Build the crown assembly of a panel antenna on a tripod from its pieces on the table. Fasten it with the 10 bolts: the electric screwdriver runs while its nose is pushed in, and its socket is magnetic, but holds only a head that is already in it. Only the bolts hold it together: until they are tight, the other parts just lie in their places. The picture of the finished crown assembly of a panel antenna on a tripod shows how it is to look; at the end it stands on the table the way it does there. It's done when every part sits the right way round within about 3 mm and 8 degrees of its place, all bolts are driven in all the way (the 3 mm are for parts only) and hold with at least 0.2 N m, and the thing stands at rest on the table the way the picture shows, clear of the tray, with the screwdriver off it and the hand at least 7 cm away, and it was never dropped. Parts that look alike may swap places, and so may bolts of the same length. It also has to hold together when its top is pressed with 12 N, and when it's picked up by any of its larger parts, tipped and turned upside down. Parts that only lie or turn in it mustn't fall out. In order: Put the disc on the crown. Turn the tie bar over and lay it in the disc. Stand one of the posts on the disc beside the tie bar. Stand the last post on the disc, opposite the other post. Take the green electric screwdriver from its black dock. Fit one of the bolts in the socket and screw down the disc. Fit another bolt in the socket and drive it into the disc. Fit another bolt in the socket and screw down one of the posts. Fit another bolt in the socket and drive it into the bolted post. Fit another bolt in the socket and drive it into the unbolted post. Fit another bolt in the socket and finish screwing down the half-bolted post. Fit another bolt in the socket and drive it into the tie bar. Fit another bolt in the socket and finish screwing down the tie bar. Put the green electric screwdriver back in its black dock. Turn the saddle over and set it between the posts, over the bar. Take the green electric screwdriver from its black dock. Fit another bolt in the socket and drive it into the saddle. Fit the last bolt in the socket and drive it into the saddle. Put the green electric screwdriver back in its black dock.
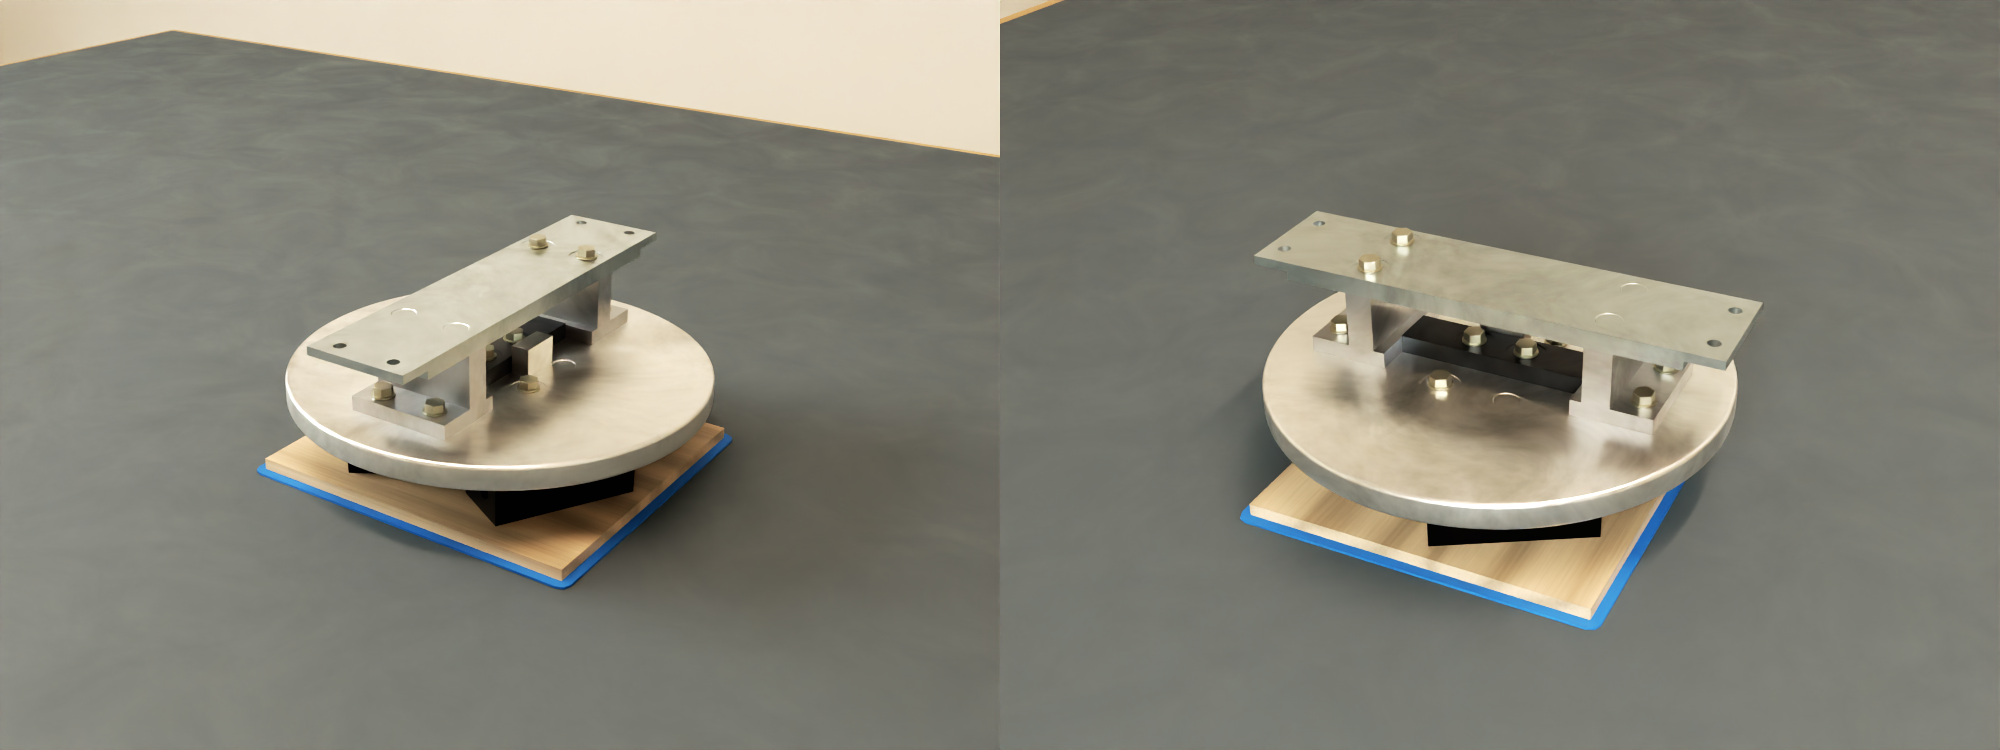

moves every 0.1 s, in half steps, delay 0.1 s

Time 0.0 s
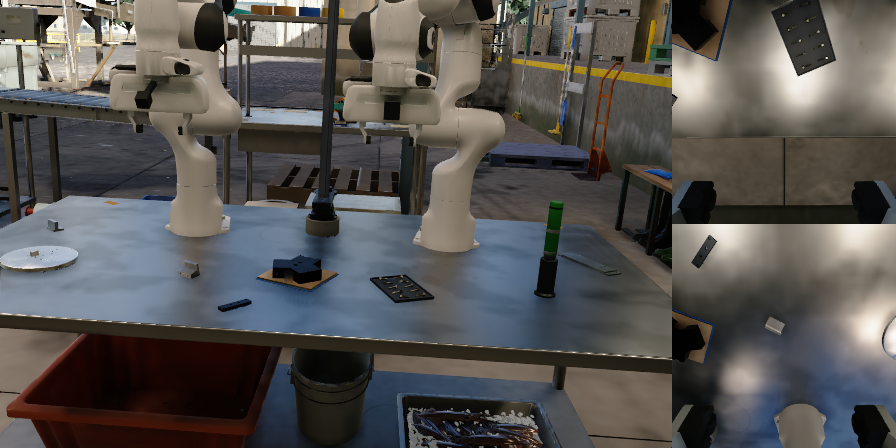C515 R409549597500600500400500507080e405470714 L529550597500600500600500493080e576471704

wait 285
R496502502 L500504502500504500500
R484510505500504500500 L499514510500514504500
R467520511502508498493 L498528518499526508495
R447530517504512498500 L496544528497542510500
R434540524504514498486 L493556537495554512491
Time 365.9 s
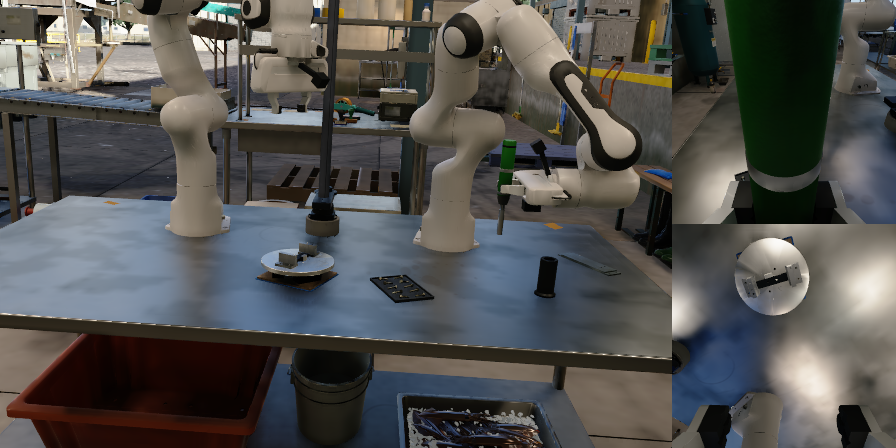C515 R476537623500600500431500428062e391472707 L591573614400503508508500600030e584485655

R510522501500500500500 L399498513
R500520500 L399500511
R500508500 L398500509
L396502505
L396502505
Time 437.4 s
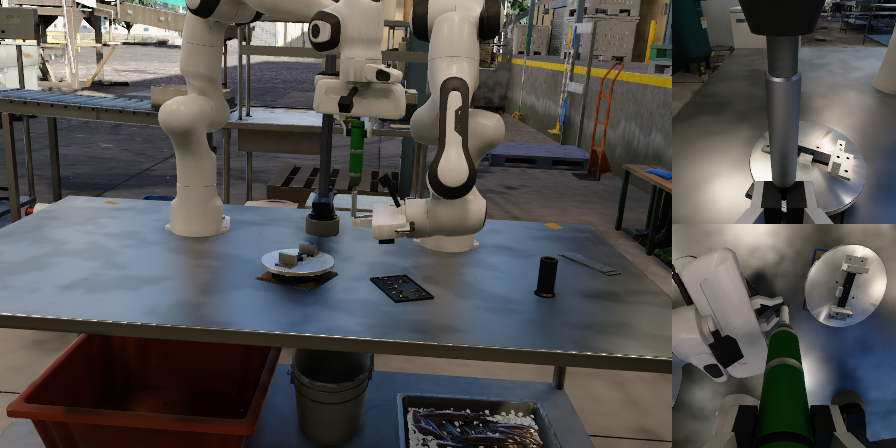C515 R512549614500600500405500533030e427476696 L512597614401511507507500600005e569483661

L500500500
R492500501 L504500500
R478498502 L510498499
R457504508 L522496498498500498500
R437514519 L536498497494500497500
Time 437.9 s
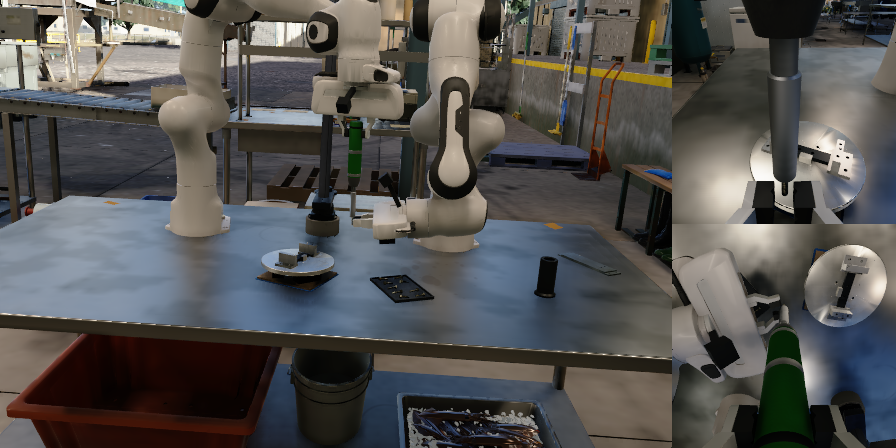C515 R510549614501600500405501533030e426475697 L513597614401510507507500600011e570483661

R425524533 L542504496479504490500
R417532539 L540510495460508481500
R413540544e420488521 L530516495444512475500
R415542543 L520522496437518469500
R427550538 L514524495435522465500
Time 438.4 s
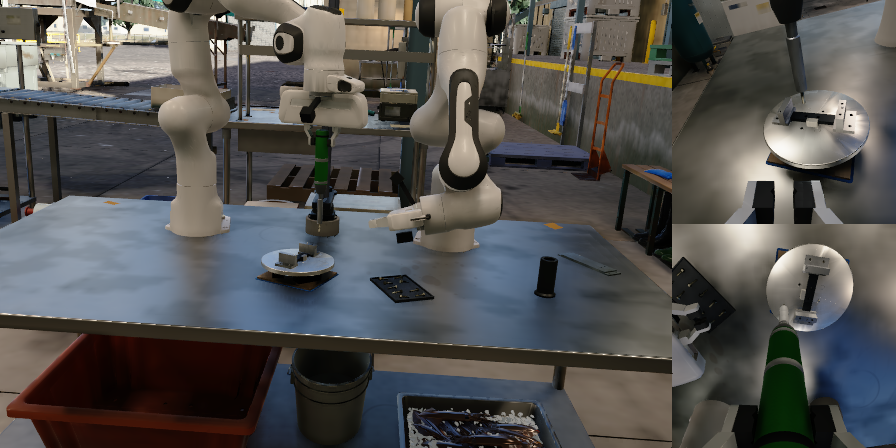C515 R491557622501600500406501533030e408471703 L522598613403524507514526596011e573480665

R442558531 L512524495435526466500
R462556521 L512524495439530465500
R483542512 L510524495441534465500
R496524504 L508522495443538465500
R500512502 L508524497445542467500
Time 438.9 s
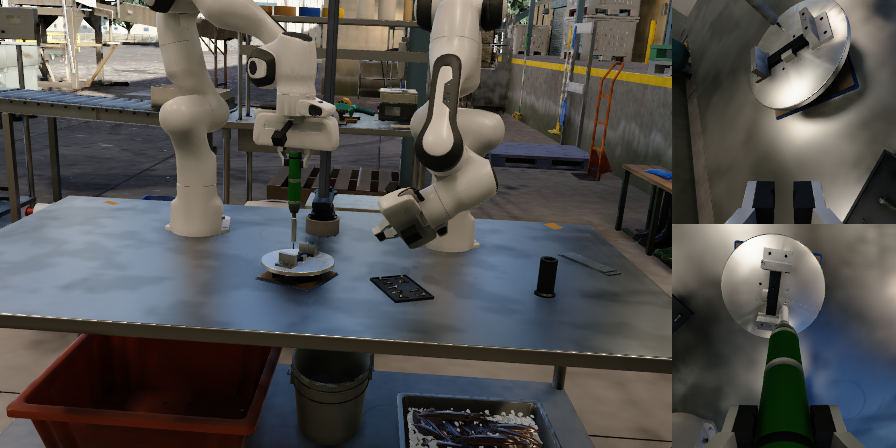C515 R478570629501600501406500533030e399471706 L526605611417556507548565559011e573477672

R500502500 L510522495449546466500
L510522495451548464500
L506516495463538471500
L502510498483520485500
L498504500e504500496
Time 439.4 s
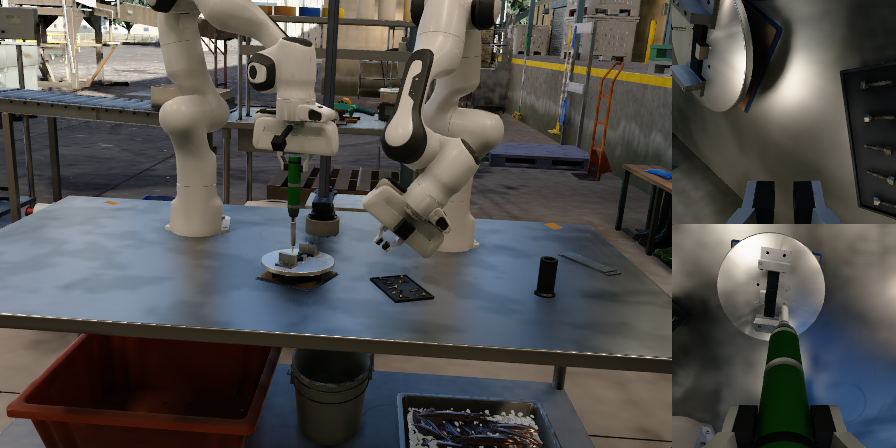C515 R477572630500600501406500533030e400471705 L528610610440579505580560503011e570476675

hold
Le514500495
hold
Le514500495
hold
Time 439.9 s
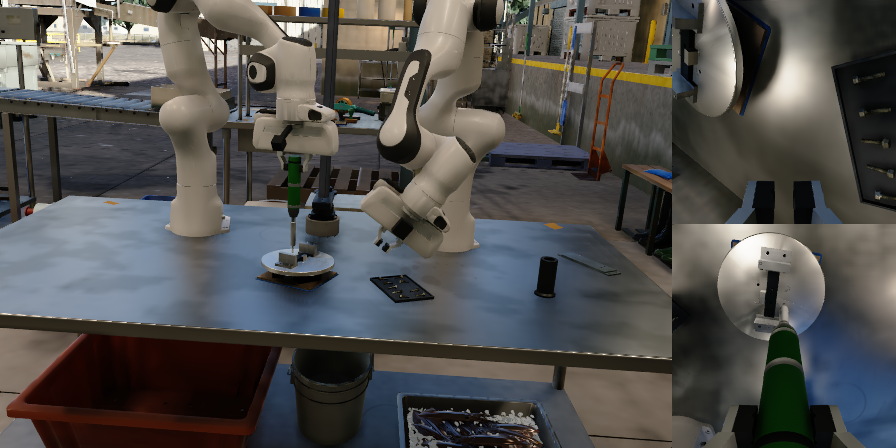C515 R477572630500600501406500533030e400471705 L528610610441581505581559500011e572476674

Le516500495
hold
Le516500495
L504506498489516491500
L510516495474540476500
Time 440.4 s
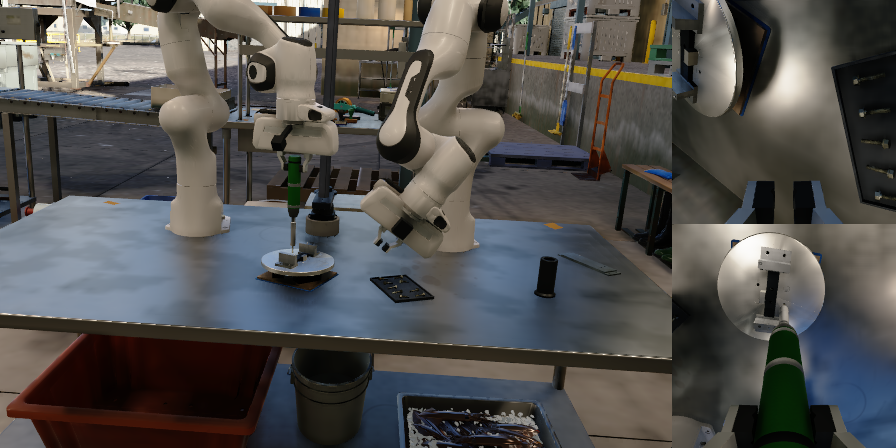C515 R477572630500600501406500533030e400471705 L528611610441581505581559500011e575476673

L512520495465556469500
L511522493467562467500
L511522493471564464500
L512520495475564464503
L510522497479566466500
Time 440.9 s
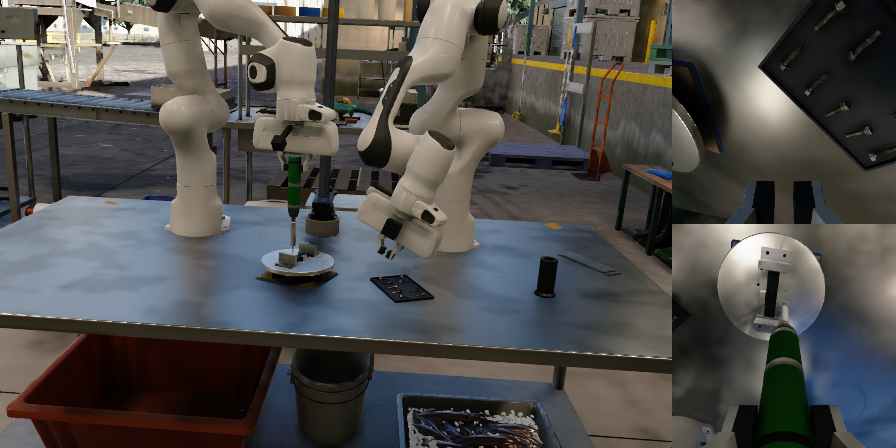C515 R477572630500600501406500533030e400471705 L531615609467594504580530448011e573477670

L512524497483566465500
L512528495489562467497
L510530495493554470500
L508532497498538480500
L504532500499518490500
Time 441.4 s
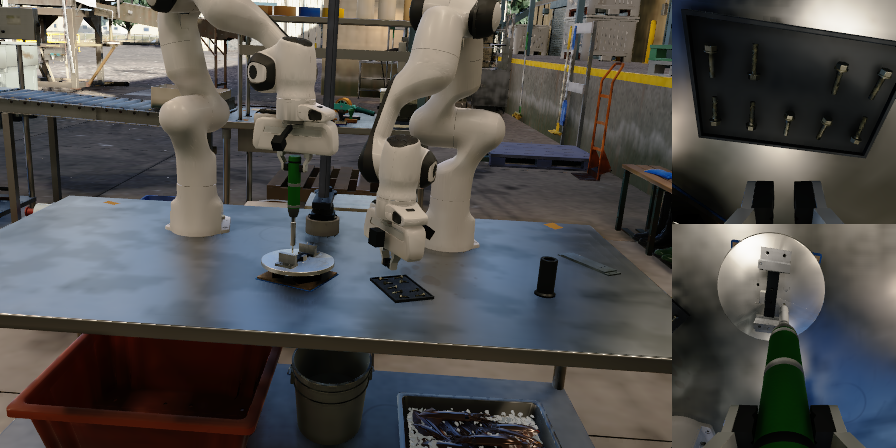C515 R477572630500600501406500533030e400471705 L534622607499600502542502409010e568480665

L502524500
L500512502
L500502500
hold
hold
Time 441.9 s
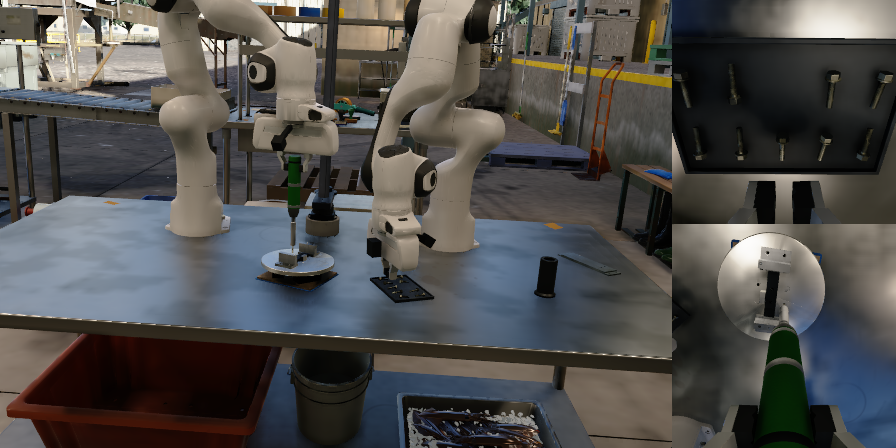C515 R477572630500600501406500533030e400471705 L535627607503600501534500406009e566483662

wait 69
R500502502 L502506500500502500500
R500506502 L502514502
R500508502 L502518502
R498508502 L500516502500502500500
R498506502 L502514500
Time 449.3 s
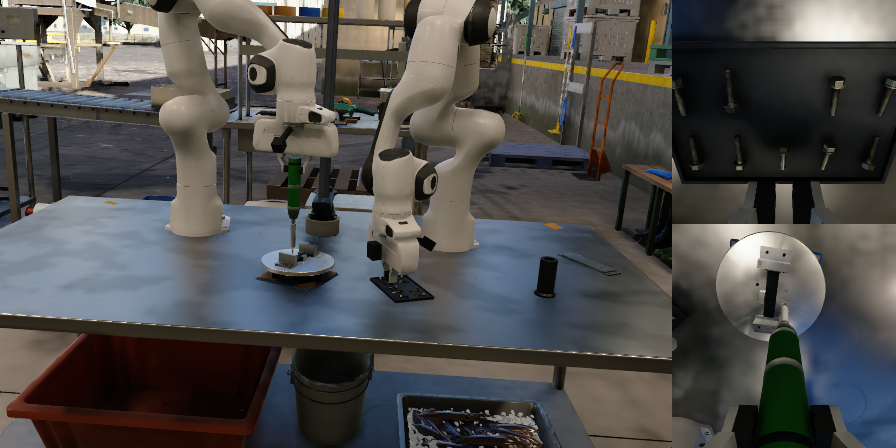C515 R477573630500600501406500533030e400471705 L535629608503600501534500406009e565484660

R498506500 L502510500
R500504500 L500506500
R500504500 L500504502
R500506500 L500504502
R500508500
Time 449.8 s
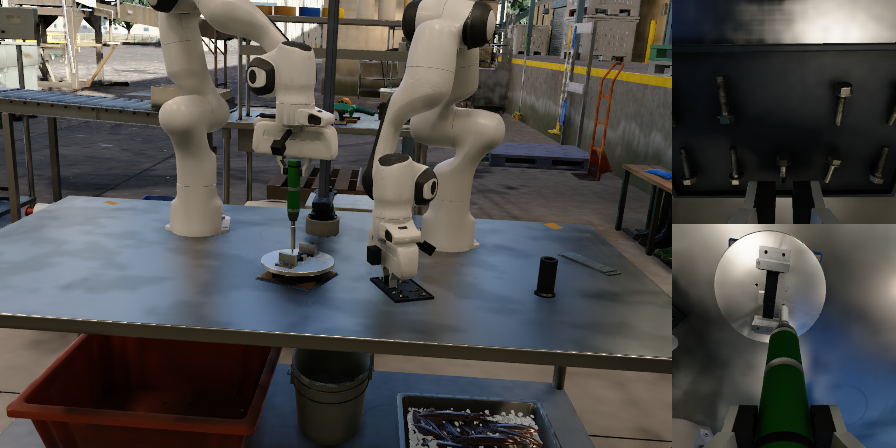C515 R477575630500600501406500533030e401471705 L535632608503600501533500406009e564486658

R500508500 L498502500
L498502500
R498506502 L498504500
hold
R500498500500500502500 L500502500
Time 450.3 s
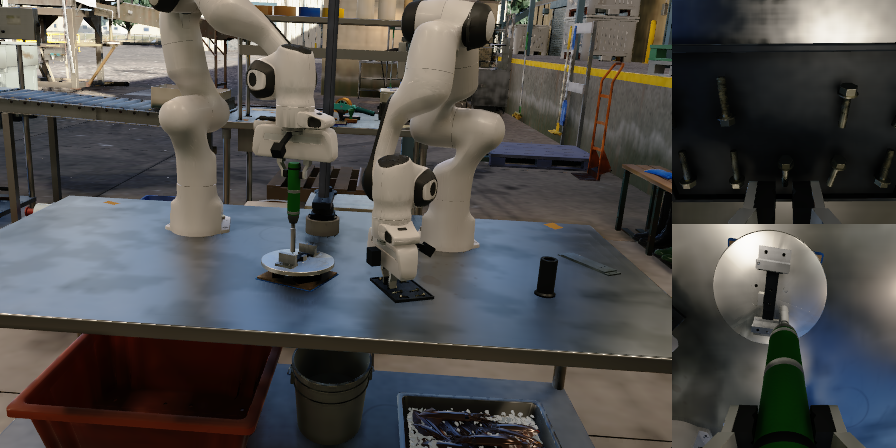C515 R477576630501600501406500533030e402471705 L535633608503600501533500406009e563486657

L500502502
L500504502
hold
L500502498
L500504498
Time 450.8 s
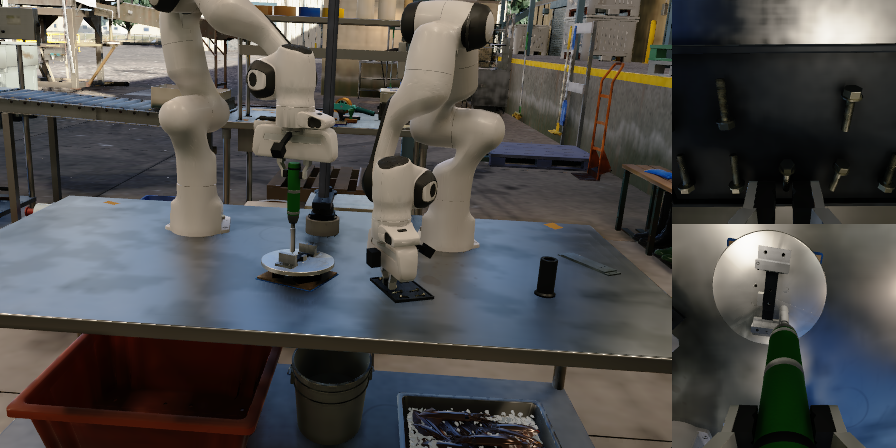C515 R477576630500600501406500533030e402471705 L535633608503600501533500406009e563487657

hold
L500504500
hold
L500502502
L500502502
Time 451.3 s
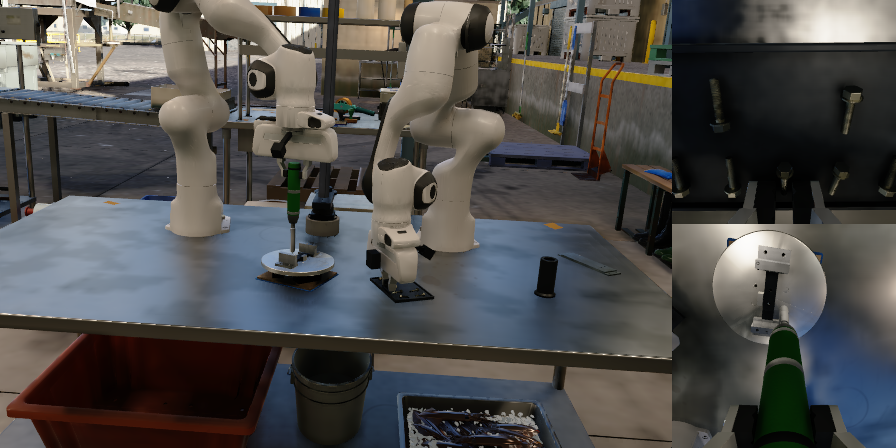C515 R477576630500600501406500533030e402471705 L535634608503600501533500406009e563487656

hold
L500502500
L500502500500500500490
hold
hold
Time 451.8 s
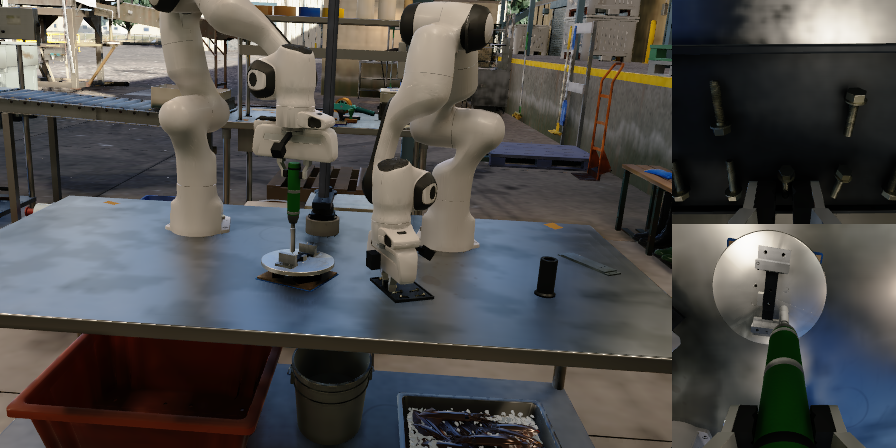C515 R477576630500600501406500533030e402471705 L535635608503600501533500406009e563488656

hold
hold
hold
hold
hold
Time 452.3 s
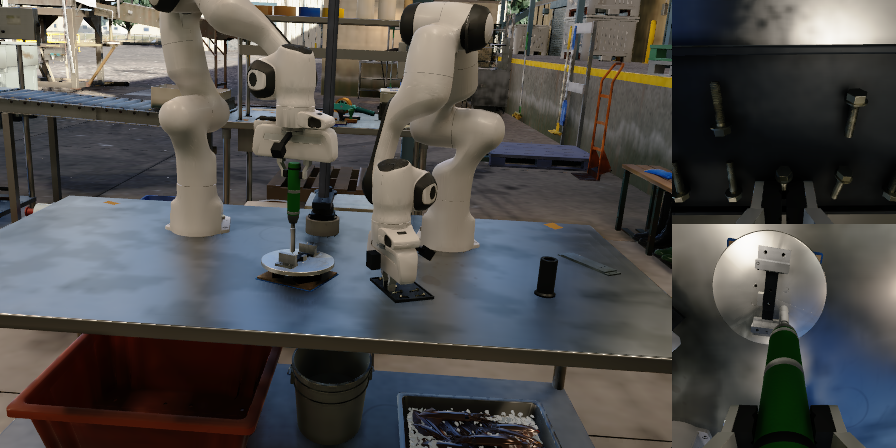C515 R477576630500600501406500533030e402471705 L535635608503600501533500406003e563488656

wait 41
L500496500
R498502500 L500488500
R498506500 L500476500500492504500
R500510500 L496466500501482510500
R500510502 L490460499502464518500
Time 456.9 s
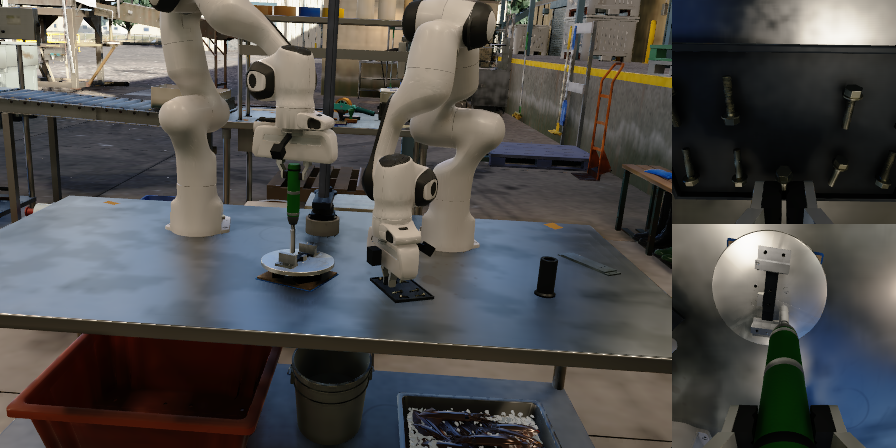C515 R477577630501600501406500533030e402471705 L535631608501600501537501407003e564486658

R500510502 L486460501504448528500
R498510502 L486464503511438533500
R498510500 L486464503515434537500
R498510500 L484464503521432536500
L484466501525434536500
